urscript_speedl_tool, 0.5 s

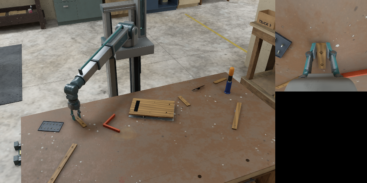R -450 1193 1442, 0 100 -1, 78 1 63, 29. Base. Camera 1209, -1 56 83, 100 2 0

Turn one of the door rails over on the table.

speedl(in_tool([-0.001, 0.000, -0.001, 0.00, 0.00, 0.01]), a=5)
rq_move(139)
set_base([0.000, 0.000, 0.000])
